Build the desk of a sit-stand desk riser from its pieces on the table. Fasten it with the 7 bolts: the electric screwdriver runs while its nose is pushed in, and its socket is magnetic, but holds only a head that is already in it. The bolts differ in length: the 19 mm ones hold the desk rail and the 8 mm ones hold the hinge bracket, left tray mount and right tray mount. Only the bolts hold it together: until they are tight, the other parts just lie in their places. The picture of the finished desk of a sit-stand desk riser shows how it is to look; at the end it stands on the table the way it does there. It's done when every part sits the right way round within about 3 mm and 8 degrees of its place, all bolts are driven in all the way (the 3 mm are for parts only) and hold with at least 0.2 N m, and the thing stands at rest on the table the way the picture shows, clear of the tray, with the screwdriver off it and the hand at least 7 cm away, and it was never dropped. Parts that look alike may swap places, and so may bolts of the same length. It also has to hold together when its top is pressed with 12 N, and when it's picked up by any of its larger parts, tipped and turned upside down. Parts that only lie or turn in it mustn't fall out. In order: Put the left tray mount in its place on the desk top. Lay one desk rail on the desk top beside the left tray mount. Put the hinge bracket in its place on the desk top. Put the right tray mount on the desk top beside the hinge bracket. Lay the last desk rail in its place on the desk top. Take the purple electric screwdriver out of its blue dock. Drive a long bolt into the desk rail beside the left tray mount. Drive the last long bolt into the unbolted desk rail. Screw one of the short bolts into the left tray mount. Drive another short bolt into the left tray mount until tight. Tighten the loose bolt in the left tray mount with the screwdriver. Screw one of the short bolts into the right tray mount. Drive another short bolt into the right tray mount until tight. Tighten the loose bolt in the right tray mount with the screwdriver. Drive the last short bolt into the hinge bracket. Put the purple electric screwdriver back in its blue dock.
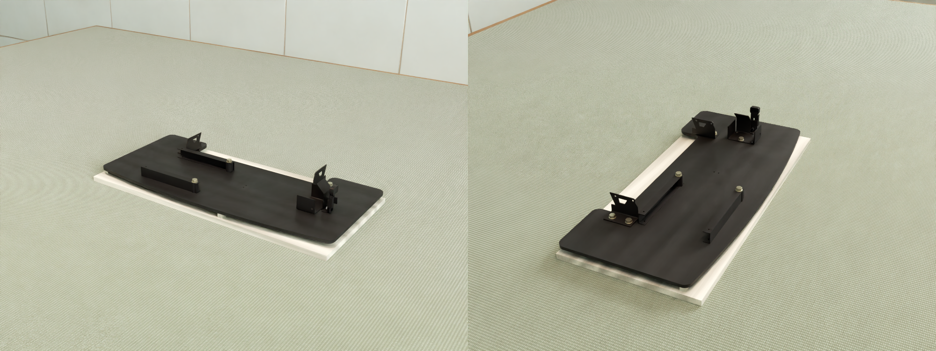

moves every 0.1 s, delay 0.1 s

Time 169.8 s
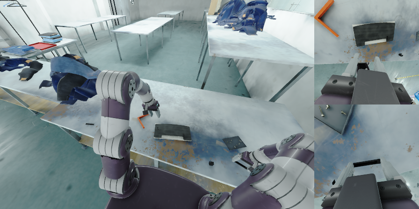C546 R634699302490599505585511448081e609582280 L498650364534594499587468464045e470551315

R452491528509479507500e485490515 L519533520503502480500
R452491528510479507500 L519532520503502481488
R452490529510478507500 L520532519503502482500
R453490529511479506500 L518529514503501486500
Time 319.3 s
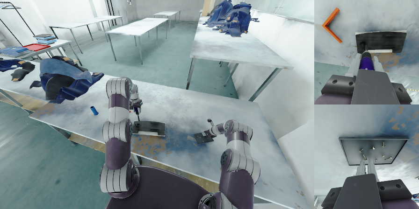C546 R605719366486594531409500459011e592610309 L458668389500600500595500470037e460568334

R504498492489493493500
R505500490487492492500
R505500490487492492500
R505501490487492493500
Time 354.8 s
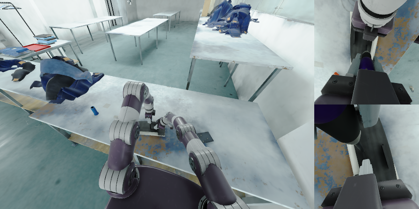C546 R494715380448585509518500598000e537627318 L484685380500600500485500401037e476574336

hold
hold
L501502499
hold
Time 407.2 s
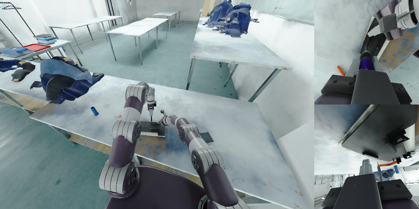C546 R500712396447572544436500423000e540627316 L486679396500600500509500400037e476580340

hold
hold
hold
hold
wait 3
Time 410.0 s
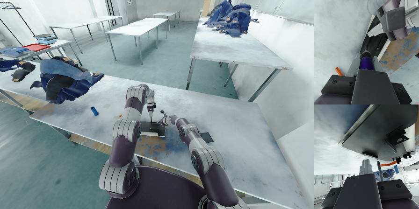C546 R500712396447572544436500423000e540627316 L485684396500600500509500400037e476584341

hold
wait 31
L501499498
L501501498
L501502498
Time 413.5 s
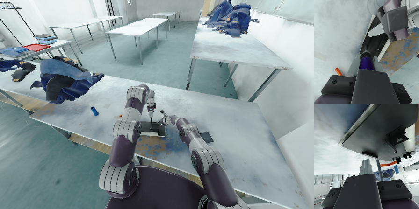C546 R500712396447572544436500423000e540627316 L485685396500600500509500400037e476584341

L501504499
L501504499
hold
L500503498
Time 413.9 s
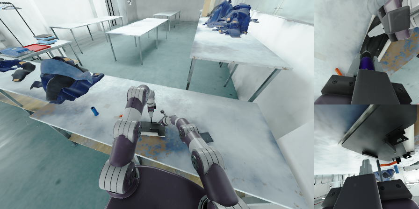C546 R500712396447572544436500423000e540627317 L486685396500600500509500400037e476585342

hold
hold
hold
R501500499
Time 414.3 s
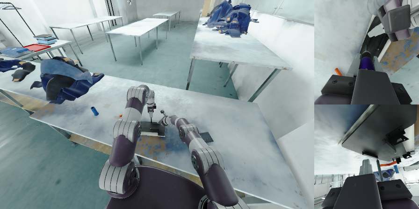C546 R500712396447572544436500423000e540627317 L485685396500600500509500400037e476585342

R501503499
R500505498
R500506498 L501503499
R500504499
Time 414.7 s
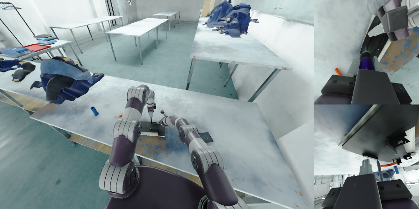C546 R500714396447572544436500423000e540629317 L485686396500600500509500400037e476585342

R500502500
R500502499 L500502498
R501502498
R501502498 L500503499
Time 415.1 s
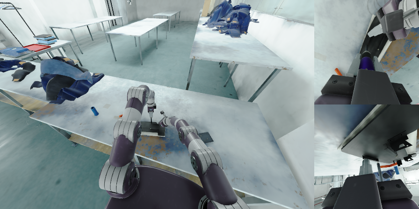C546 R500715396447572544436500423000e540631317 L485686396500600500509500400037e476585342

hold
hold
hold
hold
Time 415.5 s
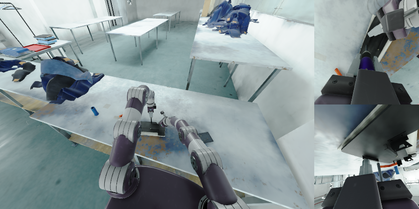C546 R500715396447572544436500423000e540631317 L485686396500600500509500400037e476585343

hold
L501503499
R500502498500500500500
hold
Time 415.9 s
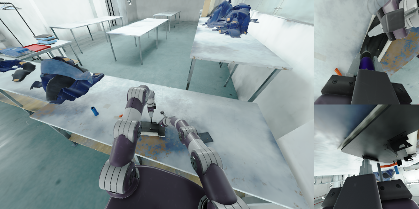C546 R500715396446572544436500423000e540631317 L485686396500600500509500400037e476585343

hold
L500503498
hold
hold
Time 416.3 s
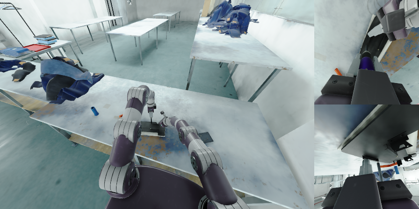C546 R500715396446572545436500423000e540631317 L485686396500600500509500400037e476585343

hold
L501503499
hold
hold
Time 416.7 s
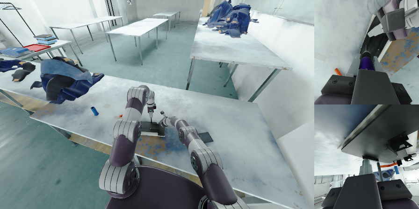C546 R500715396446572545436500423000e540631317 L485686396500600500509500400037e476586343

L500503499
hold
hold
hold
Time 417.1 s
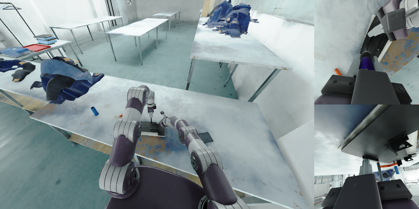C546 R500715396446572545436500423000e540631317 L485686396500600500509500400037e476586343

hold
hold
L501503499
hold
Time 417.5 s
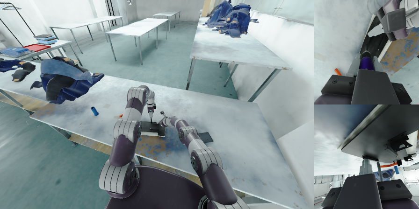C546 R500715396446572545436500423000e540631317 L485686396500600500509500400037e476586343

hold
hold
hold
L500503499
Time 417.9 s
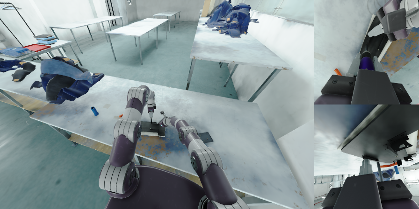C546 R500715396446572545436500423000e540631317 L486687396500600500509500400037e476586343

hold
hold
hold
hold
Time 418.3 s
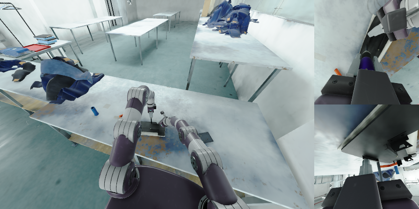C546 R500715396446572545436500423000e540631317 L485687396500600500509500400037e476586343

L500503499
hold
hold
hold
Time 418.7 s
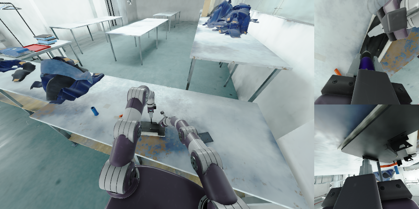C546 R500715396446572545436500423000e540631317 L485687396500600500509500400037e476586343

hold
hold
R501502498
hold
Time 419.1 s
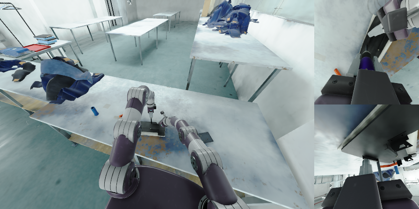C546 R500715396446572545436500423000e540631317 L485687396500600500510500400037e476586343

hold
hold
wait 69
L501501499
L501498499
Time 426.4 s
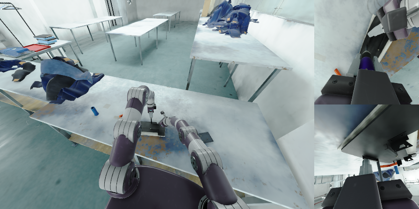C546 R500715396446572544436500423000e541631317 L485687396500600500509500400037e476586343

L500495499
L500492499
L500487499
L501480499
